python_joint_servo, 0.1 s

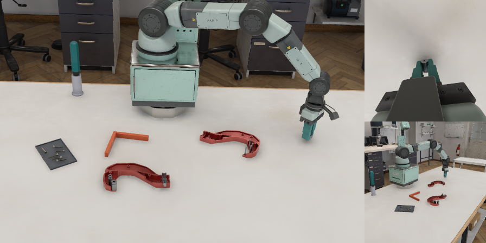R joints -66 73 5 63 -7 44 -155, 221 543 26, 0 0 -100, -74 68 0, 17. Camera 1730 -39 1091, -83 6 -56, 4 100 5
arm.servo_j([-1.158, 1.270, 0.088, 1.095, -0.123, 0.776, -2.702])
arm.gripper.move(0.017)

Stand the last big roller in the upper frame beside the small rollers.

arm.servo_j([-1.155, 1.200, 0.080, 1.148, -0.108, 0.796, -2.692])
arm.gripper.move(0.012)
